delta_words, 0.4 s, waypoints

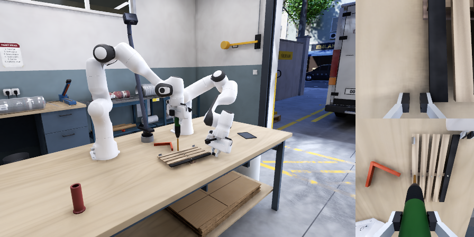R -10 330 1287, -1 100 -1, 55 0 -83, 37. L 220 530 1214, -33 92 -21, -54 0 84, 15. Camera 1316, -1 23 97, 100 3 0

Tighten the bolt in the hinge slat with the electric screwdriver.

R down 6 tipaway 0 close 37 L right 0
